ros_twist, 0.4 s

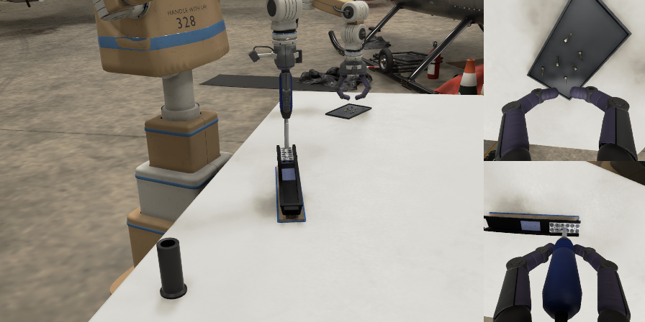R 484 -202 189, 0 -1 -100, -45 89 -1, 26, tips 0 -22 146, 0 20 146. L 448 424 30, 0 0 -100, -91 -41 0, 16, tips 0 16 130, 0 -16 131. Base. Camera 1042 -1380 558, -47 80 -37, 87 49 -6

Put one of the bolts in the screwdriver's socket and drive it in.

right_twist: {linear: {x: 0.000, y: 0.001, z: -0.003}, angular: {x: 0.00, y: 0.00, z: 0.00}}
right_gripper: {position: 0.011}
right_thumb: {thumb_x: 0.000, thumb_y: 0.000, thumb_z: 0.000}
right_index: {index_x: 0.000, index_y: 0.000, index_z: 0.000}
left_twist: {linear: {x: 0.000, y: 0.000, z: 0.000}, angular: {x: 0.00, y: 0.00, z: 0.00}}
left_gripper: {position: 0.016}
left_thumb: {thumb_x: 0.000, thumb_y: 0.000, thumb_z: 0.000}
left_index: {index_x: 0.000, index_y: 0.000, index_z: 0.000}
cmd_vel: {linear: {x: 0.000, y: 0.000}, angular: {z: 0.000}}
